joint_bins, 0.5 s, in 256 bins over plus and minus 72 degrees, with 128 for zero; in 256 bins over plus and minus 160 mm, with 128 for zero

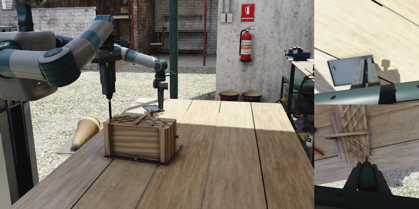R joints 89 31 -68 121 -79 109 -68, 477 -113 1046, 0 0 -100, -35 -94 0, 32. L joints 63 74 -76 91 -97 78 -129, 530 585 788, 0 0 -100, 57 -82 0, 7. Torso joints 666. Base. Camera 962 -1292 1329, -23 94 -26, 97 23 -2

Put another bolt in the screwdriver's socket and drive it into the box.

128 128 128 128 128 128 128 45 126 127 127 127 128 126 128 17 128 128 128 128
